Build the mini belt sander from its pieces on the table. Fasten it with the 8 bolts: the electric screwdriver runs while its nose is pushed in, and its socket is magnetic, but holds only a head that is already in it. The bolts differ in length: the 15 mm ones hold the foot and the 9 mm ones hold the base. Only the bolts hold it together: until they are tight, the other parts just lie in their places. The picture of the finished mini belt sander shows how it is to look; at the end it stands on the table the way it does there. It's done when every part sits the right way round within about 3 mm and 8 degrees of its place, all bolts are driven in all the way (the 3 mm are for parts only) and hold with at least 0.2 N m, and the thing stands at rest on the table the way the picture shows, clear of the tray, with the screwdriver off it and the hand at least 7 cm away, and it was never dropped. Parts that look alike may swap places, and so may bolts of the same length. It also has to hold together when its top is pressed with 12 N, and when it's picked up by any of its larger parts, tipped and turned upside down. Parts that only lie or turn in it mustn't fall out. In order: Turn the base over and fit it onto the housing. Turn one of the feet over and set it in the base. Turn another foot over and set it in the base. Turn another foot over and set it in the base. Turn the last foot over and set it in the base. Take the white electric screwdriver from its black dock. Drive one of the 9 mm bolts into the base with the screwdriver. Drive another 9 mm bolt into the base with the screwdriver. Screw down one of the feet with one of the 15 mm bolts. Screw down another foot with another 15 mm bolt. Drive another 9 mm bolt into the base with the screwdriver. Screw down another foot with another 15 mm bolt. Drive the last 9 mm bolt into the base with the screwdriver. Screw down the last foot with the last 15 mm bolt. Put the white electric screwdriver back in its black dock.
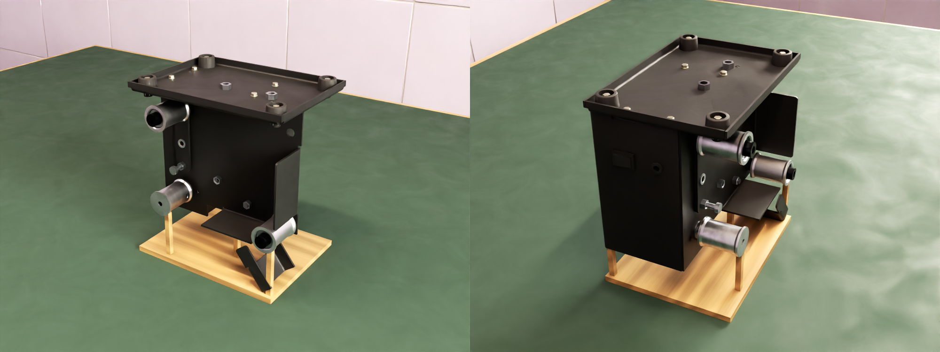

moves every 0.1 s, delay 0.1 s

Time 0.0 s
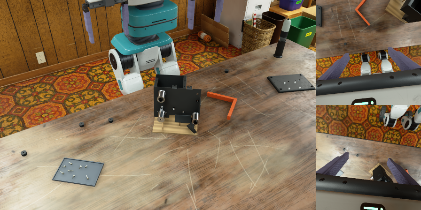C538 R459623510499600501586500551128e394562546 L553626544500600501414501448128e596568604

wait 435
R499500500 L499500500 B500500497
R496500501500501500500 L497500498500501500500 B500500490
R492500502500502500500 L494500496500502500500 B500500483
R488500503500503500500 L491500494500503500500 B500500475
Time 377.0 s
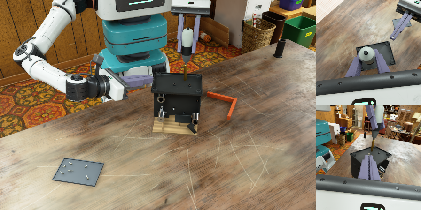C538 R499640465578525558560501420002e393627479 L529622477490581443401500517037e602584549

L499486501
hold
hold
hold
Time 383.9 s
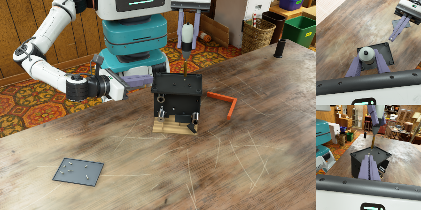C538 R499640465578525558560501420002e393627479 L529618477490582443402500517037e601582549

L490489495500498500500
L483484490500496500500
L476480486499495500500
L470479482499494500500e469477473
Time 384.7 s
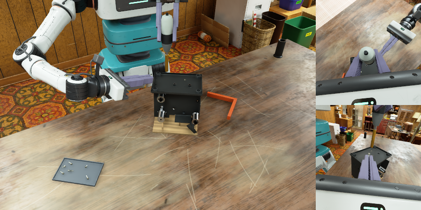C538 R499640465578525558560501420002e393627479 L510606466498582443400501504037e580569531

L479493488498497500500
L487496494499498500500
L493499498
hold
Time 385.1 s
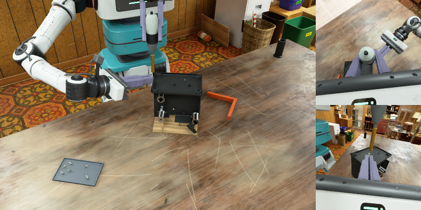C538 R499640465578525558560501420002e393627479 L500603460502582442400500498037e568565525

hold
hold
hold
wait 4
R500499500
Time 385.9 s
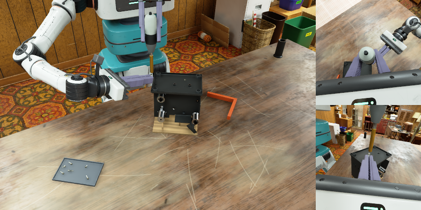C538 R499640465578525558560501420002e393627479 L500603460501582442400500498037e568566525

hold
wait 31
L499501500
L498503501
L498503501
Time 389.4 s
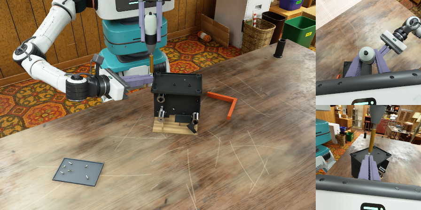C538 R499640465578525558560501420002e393627479 L500603460501582442400500498037e568566525

L500502501
hold
hold
L499500501
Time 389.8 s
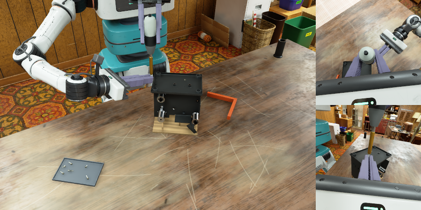C538 R499640465578525558560501420002e393627479 L500605461501582442400500498037e568566524

hold
L499500500
hold
L500500501
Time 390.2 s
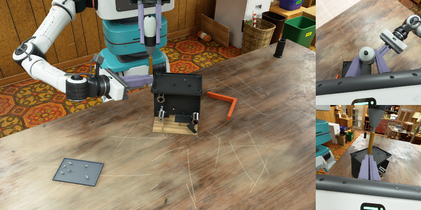C538 R499640465578525558560501420002e393627479 L499605460502582442400500498037e568566524

L500501501
hold
hold
hold
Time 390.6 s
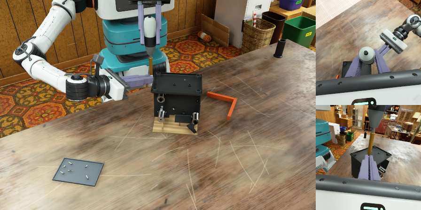C538 R499640465578525558560501420002e393627479 L499605461502581442400500498037e568567524

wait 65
R500500500500500500514
R500500500500500500510
hold
hold
hold
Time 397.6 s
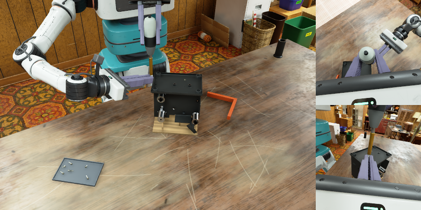C538 R499640465578525558560501420012e393627479 L499606461502582442400500498037e568567524

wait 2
R499500500
R497500499
R494500496500501501500 L500498501
R490500493500502502500
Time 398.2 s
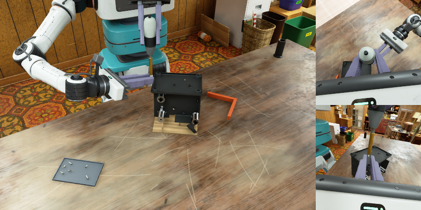C538 R499640465577525558560501420012e393627479 L499606461501582442400500498037e568567524

R488503489501504504500 L501495502e500495503
R486507486502507506500 L502492504
R485511484502509509500 L503491507
R485515482502511512500 L504493510
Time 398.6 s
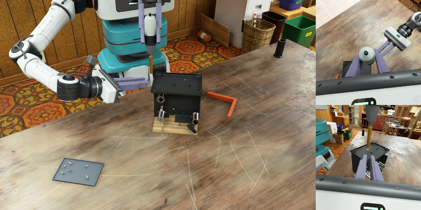C538 R494641460580529553554506416012e389625480 L500604461502582442400500498037e568565525

R486518481502512513500 L505500512500499500500
R486518481503513513500 L506507514
R486518481503514513500 L505515513
R486518480502513514500 L503521511
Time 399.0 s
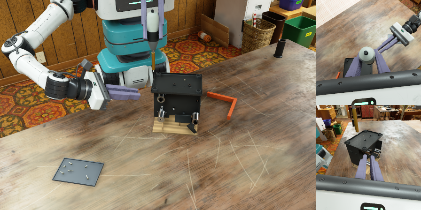C538 R486650451581544538533520408012e382620483 L502605467502581442400500497037e572566527

R486518481502513514500 L502523508
R485518481503513513500 L502522505
R484518482503513513500 L501517503
R484517482502513514500 L500513502
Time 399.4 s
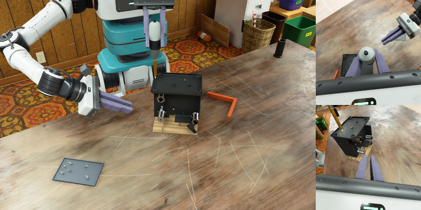C538 R481657443578557526512527404012e380618483 L503614470502581442400500497037e574570527

R484517482502514514500 L500509501
R483518482503514514500 L501504501e502499501
R483518483503513513500 L501501501
R484518484502513513500
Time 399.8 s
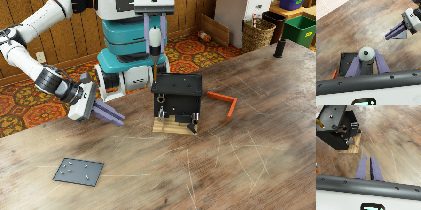C538 R473665435568572513486531406012e379614483 L503618470502581442400500497037e575571526

R484518483502513514500
R484518482503513514500
R483518482503513514500
R482517484502513514500
